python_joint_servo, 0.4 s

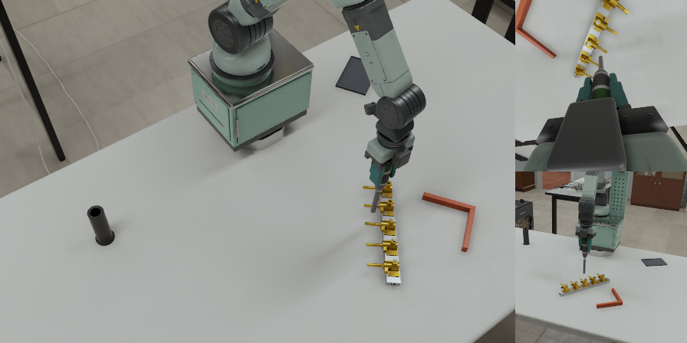R joints -11 33 -1 110 1 38 9, 449 48 209, 0 0 -100, 0 -100 0, 31. Camera 962 -648 1276, -50 35 -79, 57 82 0
arm.servo_j([-0.191, 0.572, -0.024, 1.917, 0.024, 0.655, 0.152])
arm.gripper.move(0.031)

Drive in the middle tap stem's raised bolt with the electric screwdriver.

arm.servo_j([-0.183, 0.619, -0.023, 1.940, 0.025, 0.587, 0.143])
arm.gripper.move(0.022)
